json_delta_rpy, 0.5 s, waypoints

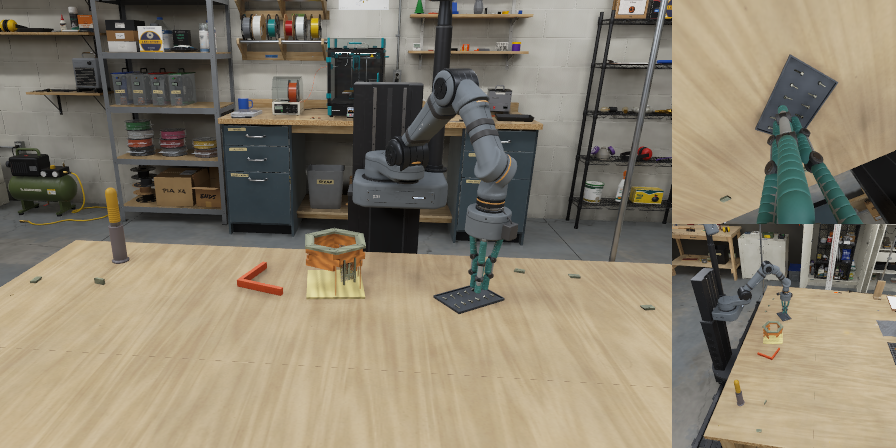R 527 239 43, -3 -2 -100, 23 -97 1, 17. Base. Camera 1677 -6 595, -94 -9 -33, -10 100 0

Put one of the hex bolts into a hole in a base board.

{"arm": {"position": {"x": 1.6, "y": -1.7, "z": -5.3}, "rotation": {"roll": 1.2, "pitch": -1.3, "yaw": 0.0}, "grip": 0.10}, "base": {"forward": 0.0, "left": 0.1, "turn_left": 0.0}}
